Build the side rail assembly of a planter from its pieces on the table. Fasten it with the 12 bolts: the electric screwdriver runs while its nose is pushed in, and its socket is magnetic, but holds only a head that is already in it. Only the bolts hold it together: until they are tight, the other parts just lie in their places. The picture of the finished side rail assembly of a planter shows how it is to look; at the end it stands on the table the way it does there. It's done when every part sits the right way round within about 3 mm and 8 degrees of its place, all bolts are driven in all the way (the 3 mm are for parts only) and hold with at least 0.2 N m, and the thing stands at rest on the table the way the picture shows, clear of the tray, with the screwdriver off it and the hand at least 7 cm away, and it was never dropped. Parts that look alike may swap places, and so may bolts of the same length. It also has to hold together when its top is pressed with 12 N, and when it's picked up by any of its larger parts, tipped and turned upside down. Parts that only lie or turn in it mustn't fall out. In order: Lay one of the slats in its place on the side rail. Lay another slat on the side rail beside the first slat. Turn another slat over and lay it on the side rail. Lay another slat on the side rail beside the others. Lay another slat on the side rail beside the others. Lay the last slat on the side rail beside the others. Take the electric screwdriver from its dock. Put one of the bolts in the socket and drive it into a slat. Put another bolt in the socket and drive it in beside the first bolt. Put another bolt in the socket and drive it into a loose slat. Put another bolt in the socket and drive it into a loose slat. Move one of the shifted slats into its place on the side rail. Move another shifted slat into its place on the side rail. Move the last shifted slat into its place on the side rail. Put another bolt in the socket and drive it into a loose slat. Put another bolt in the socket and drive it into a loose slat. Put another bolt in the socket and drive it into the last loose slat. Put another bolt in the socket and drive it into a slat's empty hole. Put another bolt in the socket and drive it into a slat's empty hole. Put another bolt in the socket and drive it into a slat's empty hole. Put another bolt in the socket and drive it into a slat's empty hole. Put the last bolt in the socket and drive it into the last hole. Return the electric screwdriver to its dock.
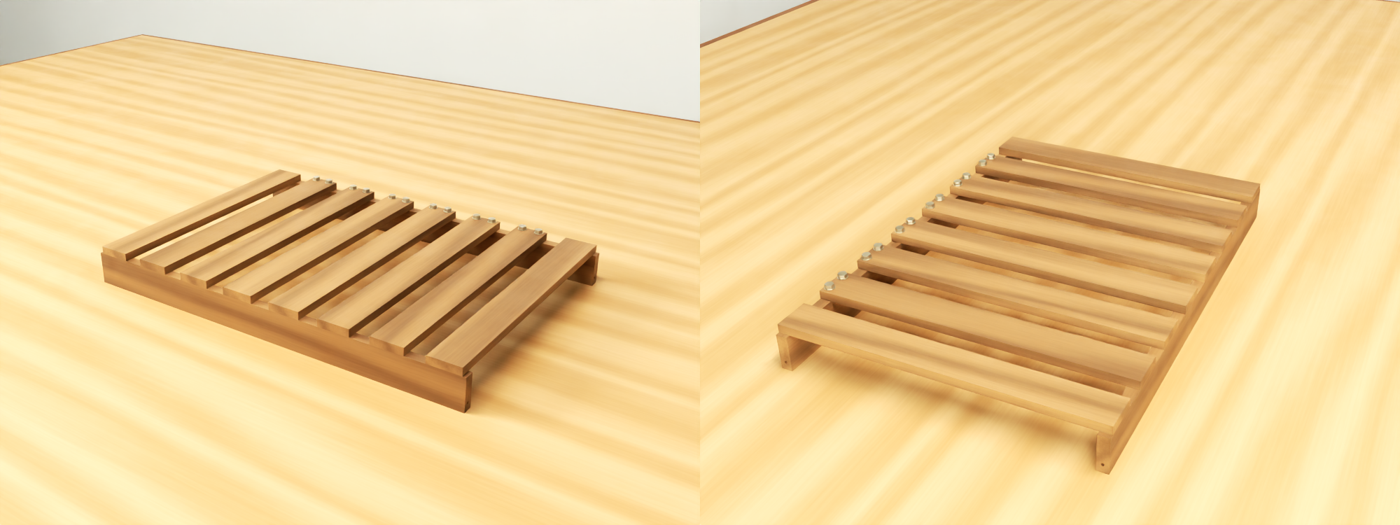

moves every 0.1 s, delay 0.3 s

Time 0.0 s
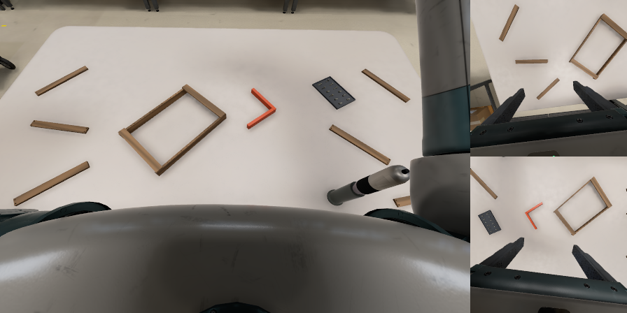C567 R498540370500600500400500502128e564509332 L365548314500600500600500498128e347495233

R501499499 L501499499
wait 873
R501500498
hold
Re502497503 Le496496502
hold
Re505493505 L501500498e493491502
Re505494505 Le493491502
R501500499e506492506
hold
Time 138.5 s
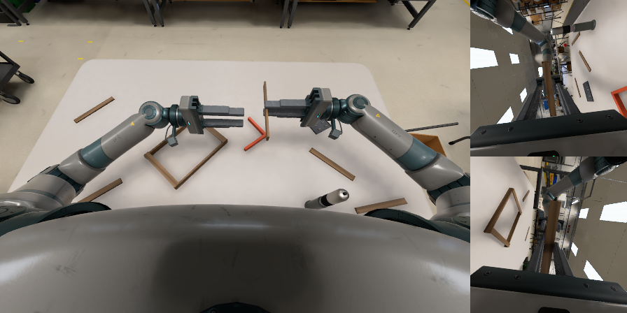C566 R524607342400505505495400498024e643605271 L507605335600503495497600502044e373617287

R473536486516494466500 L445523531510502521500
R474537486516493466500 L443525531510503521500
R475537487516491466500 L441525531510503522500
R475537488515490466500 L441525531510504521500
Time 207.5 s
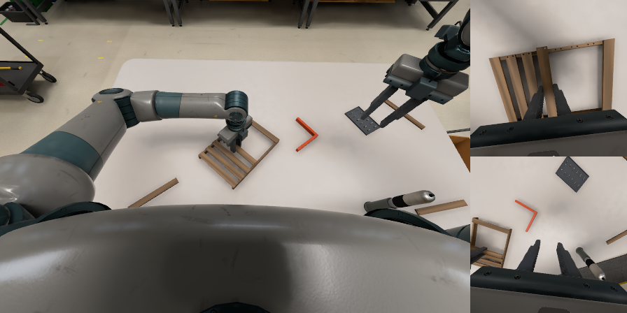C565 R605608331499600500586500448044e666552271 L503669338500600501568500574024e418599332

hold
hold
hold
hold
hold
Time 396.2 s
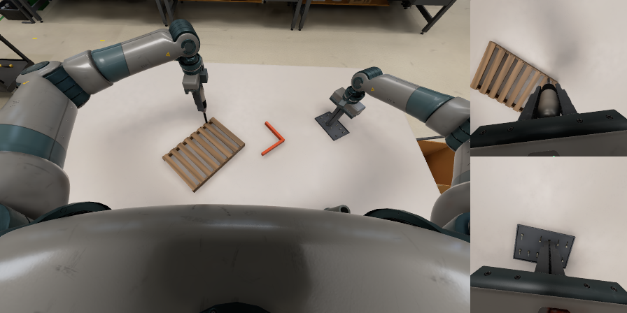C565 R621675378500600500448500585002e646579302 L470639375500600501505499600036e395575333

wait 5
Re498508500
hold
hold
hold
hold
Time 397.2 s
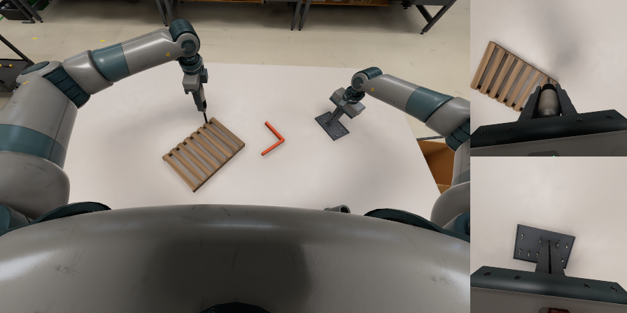C565 R621675378500600500448500585002e646579302 L470639375500600501505499600036e395575333

hold
hold
hold
R499499499500500500507
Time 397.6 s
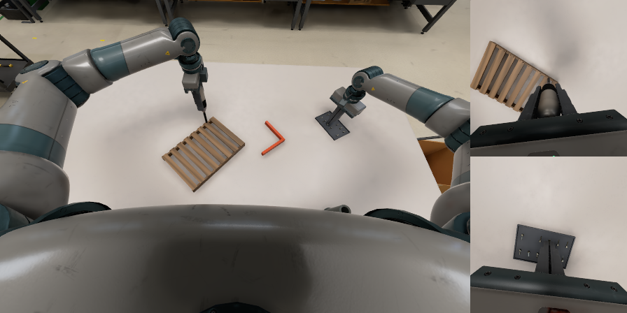C565 R621674378500600500448500585002e646580301 L470638375500600501505499600036e395575333

hold
R499498499
R499495499
R499492499
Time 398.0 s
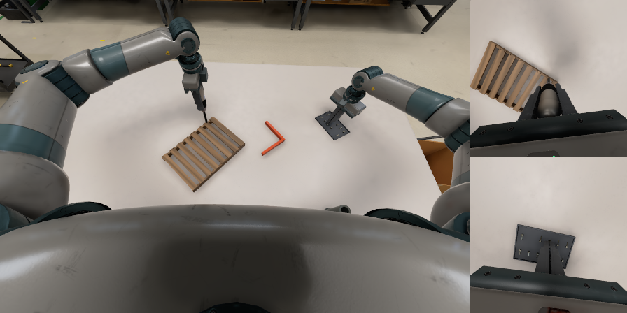C565 R621674378500600500448500585002e646580301 L470638375500600501505499600036e395575333

R499484499
R498476499
R486473498500502503500
R468475498500504508500
R448481498500506513500
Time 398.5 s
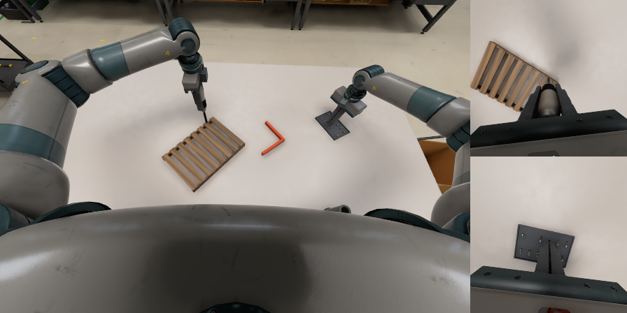C565 R621673378500600500448500585002e646579301 L470638375500600501505499600036e395574333

R436488499500508516500 L499503499
R430494499500508517500
R429497500499509518500
R428498500499508518500
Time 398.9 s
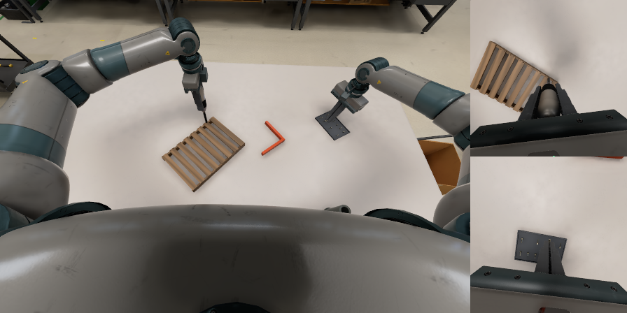C565 R611665378492600501452495587002e647578301 L470638375500600501505499600036e395575333

R427499500499508518500
R427498500499508518500
R427497499498508518500
R427495499497508518500
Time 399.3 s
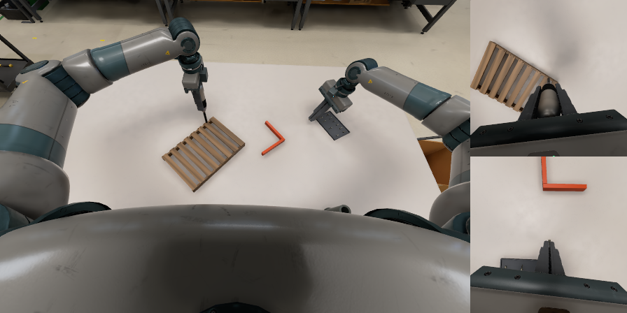C565 R592664378476597501460489591002e644581302 L470638375500600501505499600036e395575333

R427496498497508518500
R427495498497508518500
R428495499497508519500
R428494500496508519500 L499503498
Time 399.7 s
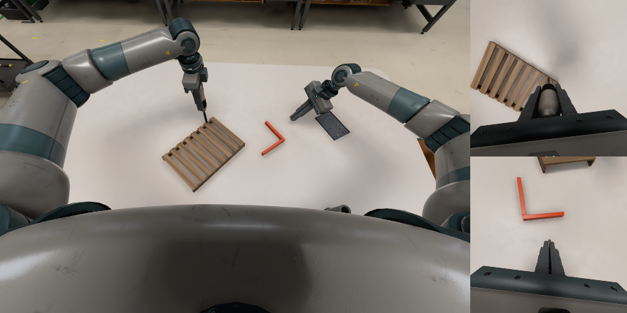C565 R569664377458591502471484594002e640587304 L470638375500600501505499600036e395575333

R430493500496507519500
R429494500495507518500
R429495500495507518500
R429497500495506518500
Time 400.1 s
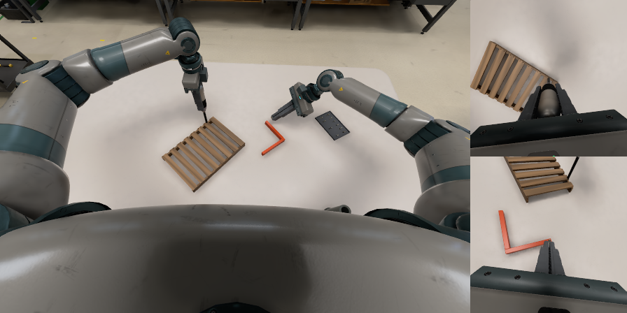C565 R544662377439579503484484597002e631597307 L470638375500600501505499600036e395575333

R429497500495506518500
R430496500495506518500
R432495499494506518500
R433495499494505518500
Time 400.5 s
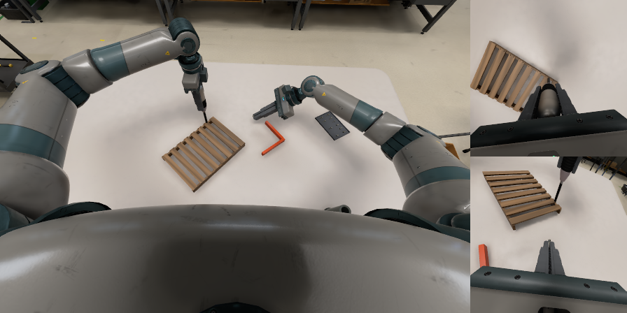C565 R521661377425566503493488599002e621606308 L470638375500600501505499600036e395575333

R434496499494504517500
R436500498495504516500
R441504499495504515500
R453510498496503511500
